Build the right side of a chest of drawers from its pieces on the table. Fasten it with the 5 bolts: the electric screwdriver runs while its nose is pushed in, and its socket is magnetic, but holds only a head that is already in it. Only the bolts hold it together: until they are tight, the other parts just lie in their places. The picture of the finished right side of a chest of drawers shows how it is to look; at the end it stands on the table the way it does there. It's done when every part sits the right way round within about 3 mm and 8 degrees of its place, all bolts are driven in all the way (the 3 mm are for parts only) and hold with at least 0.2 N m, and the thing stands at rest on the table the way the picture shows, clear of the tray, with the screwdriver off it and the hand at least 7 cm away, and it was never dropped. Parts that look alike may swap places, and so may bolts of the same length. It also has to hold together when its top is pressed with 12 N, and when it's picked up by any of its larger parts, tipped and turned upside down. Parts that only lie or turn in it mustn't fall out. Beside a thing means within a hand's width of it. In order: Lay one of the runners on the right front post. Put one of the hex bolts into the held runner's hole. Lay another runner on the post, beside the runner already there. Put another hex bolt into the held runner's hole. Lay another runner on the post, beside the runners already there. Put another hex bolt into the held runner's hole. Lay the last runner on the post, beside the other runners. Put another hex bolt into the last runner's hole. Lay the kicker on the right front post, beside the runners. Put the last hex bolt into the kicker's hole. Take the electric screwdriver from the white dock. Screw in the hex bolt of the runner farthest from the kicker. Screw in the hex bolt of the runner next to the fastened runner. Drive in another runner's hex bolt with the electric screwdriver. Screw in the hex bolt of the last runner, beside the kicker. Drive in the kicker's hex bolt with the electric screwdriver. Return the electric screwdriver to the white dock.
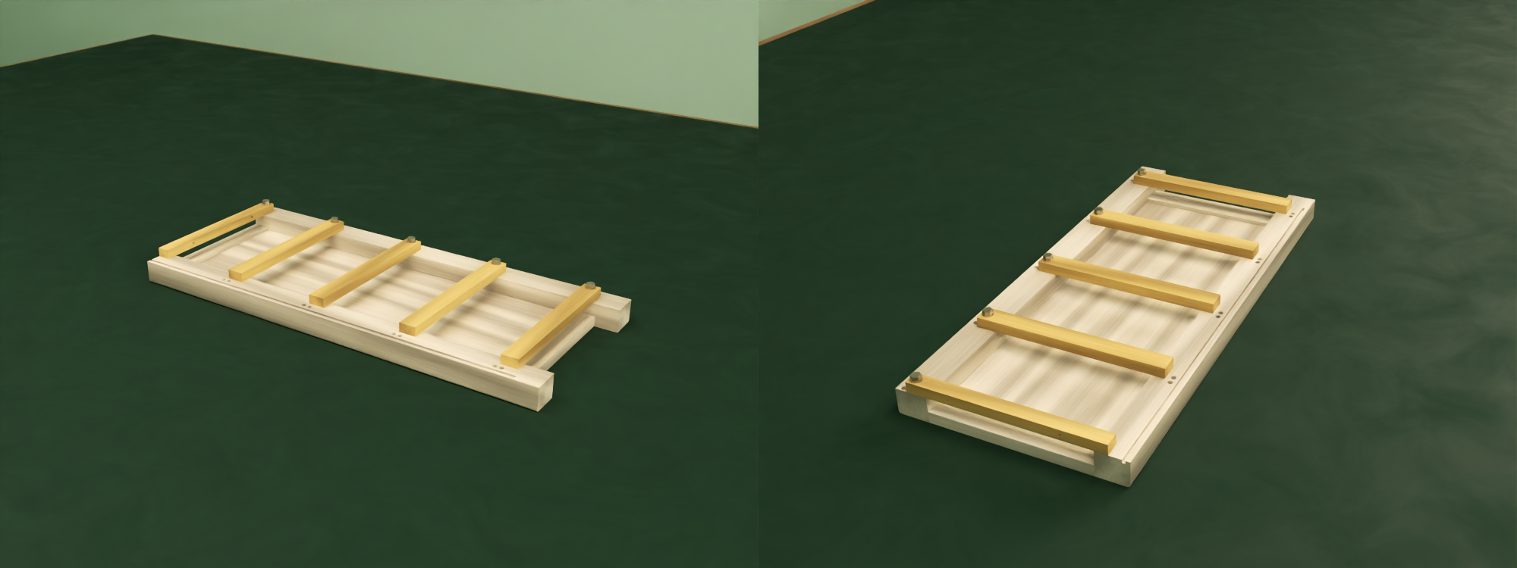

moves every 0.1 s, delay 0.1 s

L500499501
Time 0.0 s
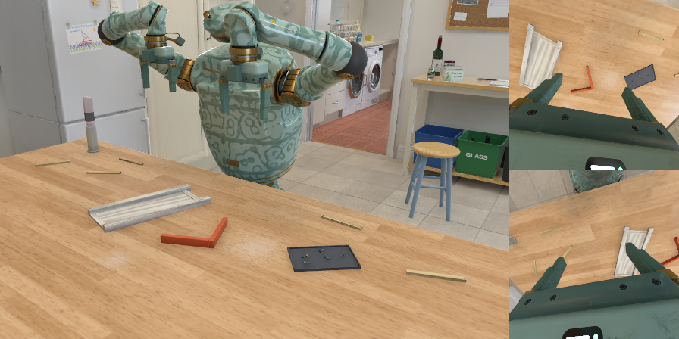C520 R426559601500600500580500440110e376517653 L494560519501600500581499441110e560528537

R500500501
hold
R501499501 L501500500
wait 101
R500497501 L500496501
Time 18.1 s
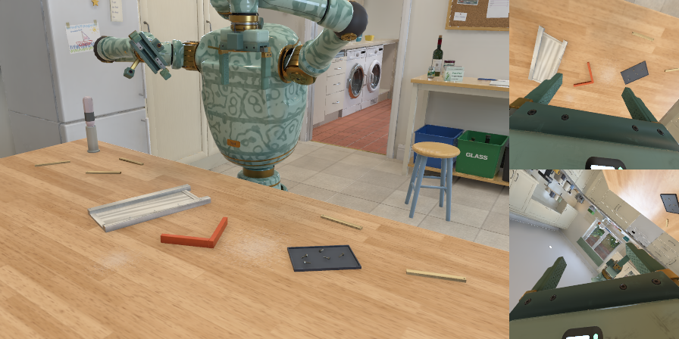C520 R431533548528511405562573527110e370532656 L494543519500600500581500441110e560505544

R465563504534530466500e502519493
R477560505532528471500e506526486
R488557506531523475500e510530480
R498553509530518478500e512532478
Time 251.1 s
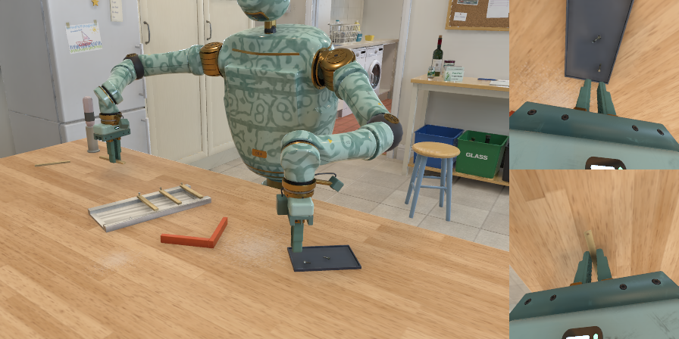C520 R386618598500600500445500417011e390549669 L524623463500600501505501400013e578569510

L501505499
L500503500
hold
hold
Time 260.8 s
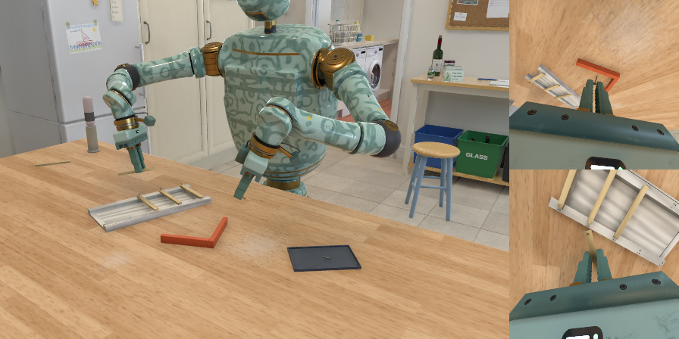C520 R418612558523597491480496402011e391554634 L488603497457589516486511402006e577573512

R526501468495491496500 L463491535503505515500
R525501468495492496500 L463491535502505515500
R524500469495492496500 L463489534501504515500
R523500473495493496500 L462490535501504515500
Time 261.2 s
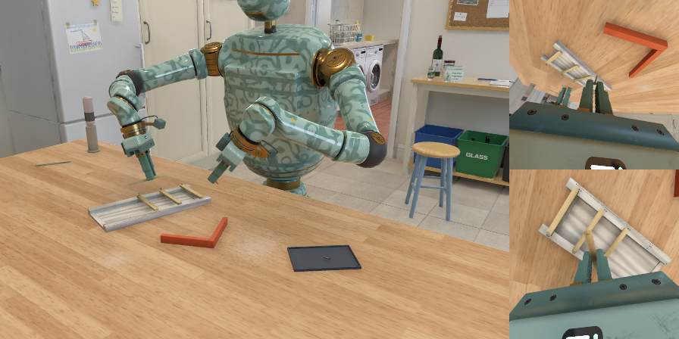C520 R429613543531594488493490401011e397558621 L472599512441577524475511404006e570581515

R521499477495494497500 L463492536501504515500e477525518
R518497482496495498500 L468497531501503513500
R516496486497496498500 L474502524501502510500
R512496490497497498500 L481505517501502507500
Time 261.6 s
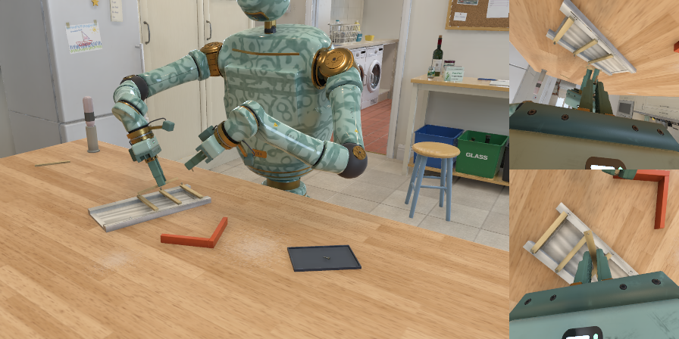C520 R439612533537592486503484401011e403560611 L456596527427562529468507406006e561591522

R509496494498498499500 L487507511500501505500
R505496498 L492507506
R503496500 L497505502
R502497501 L500503501
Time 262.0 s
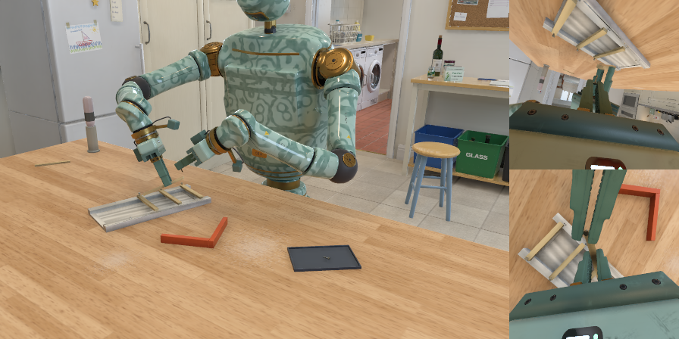C520 R443611529539591485505481402011e405561608 L449599532423556531466505406006e557596527

L500501501
R500499500
hold
hold
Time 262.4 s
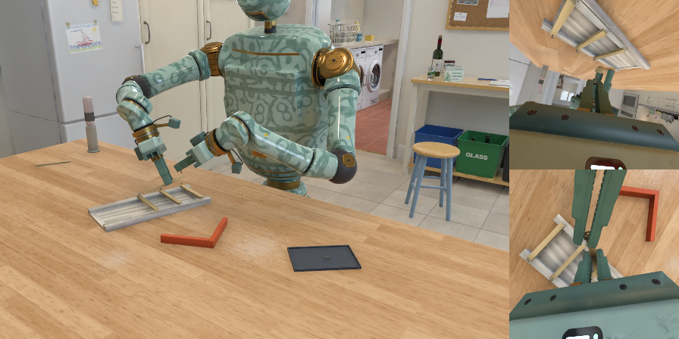C520 R443610529539591485505481402011e405560608 L449600533423556531466505406006e557596527

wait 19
L501500500
L501501500
L502501501
L502501501
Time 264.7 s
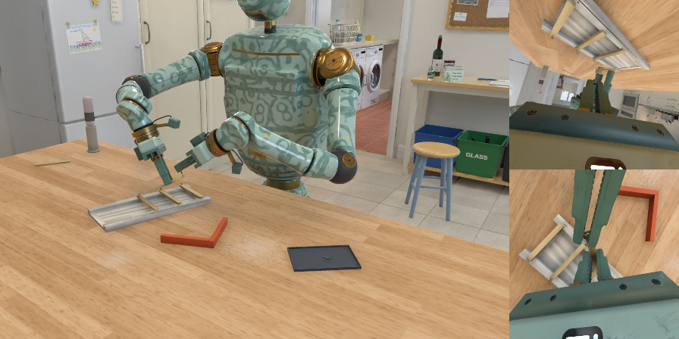C520 R443610529539591485505481402011e405560608 L449600532423556531466505406006e557596527

L501502500
L501502500
L501501499
L501500498
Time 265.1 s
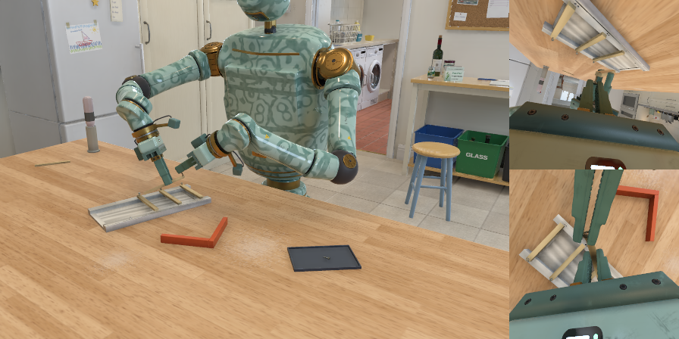C520 R443610529539591485505481402011e405560608 L449601533423556531466505406006e558597528

L500500498
R500499501 L499501498
L498501500
L499501501
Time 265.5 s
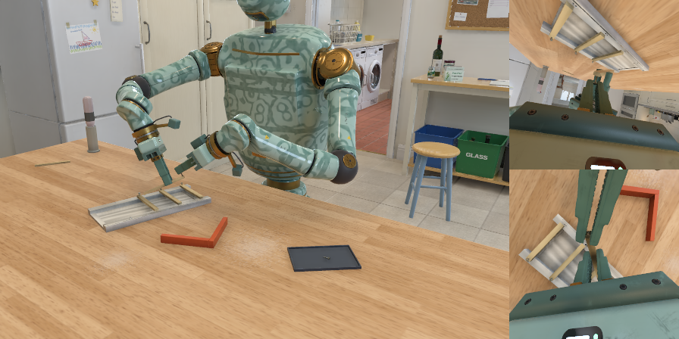C520 R443610529539591485505481402011e405560608 L449601532423556531466505406006e557597527

L501500503
L502500503
L502500501
L502499500
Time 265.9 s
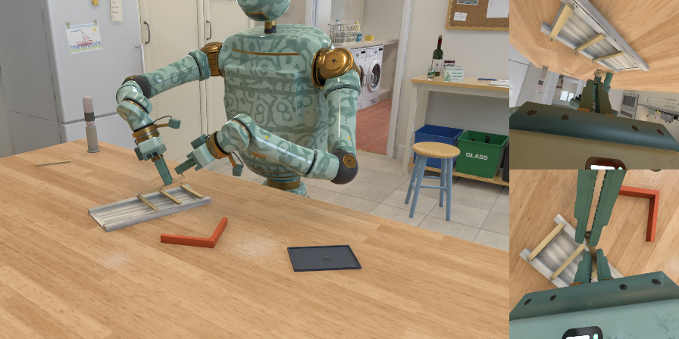C520 R443610529539591485506481402011e405560608 L449602532423556530466504406006e558597528

L501499499
L500500499
hold
L499499500
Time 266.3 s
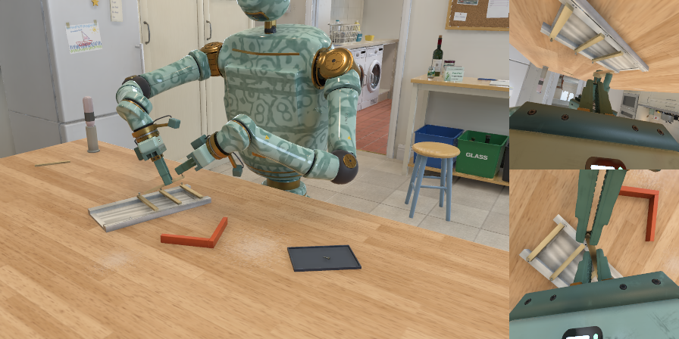C520 R443610529539591485505481402011e405560608 L449602532423556531466505406006e558597527

L499499501
L500499502
L501499502
L502499501
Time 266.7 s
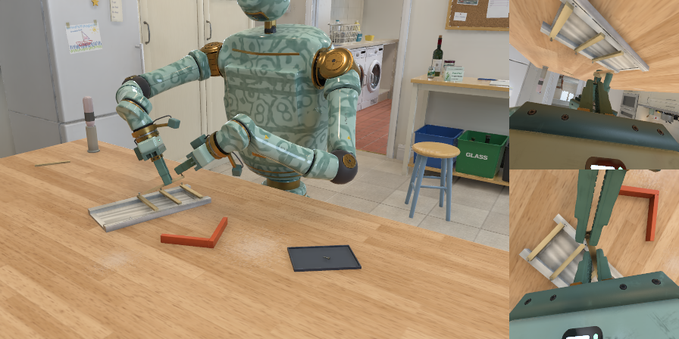C520 R443610529539591485505481402011e405560608 L449602532423556531466504406006e557597527

hold
L501499500
L500499499
hold
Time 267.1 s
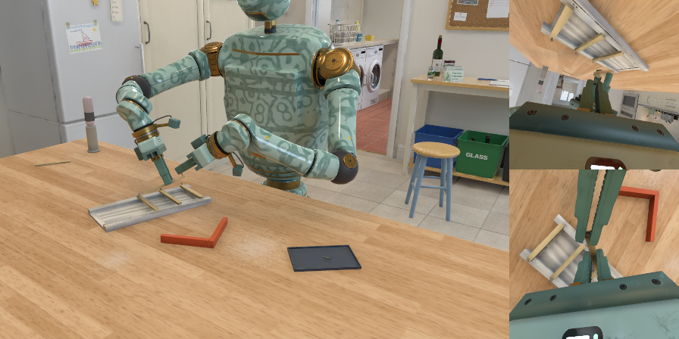C520 R443610529539591485505481402011e405560608 L449602532423556531466505406006e558597527

hold
L500500501
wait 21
L501500501
hold
L502502500
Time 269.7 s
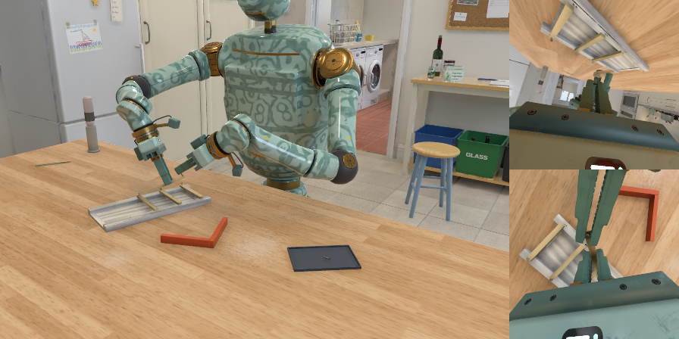C520 R443610529539591485505481402011e405560608 L449602532423556531466505406006e558597527

L502503500
L502503500
hold
L501501500
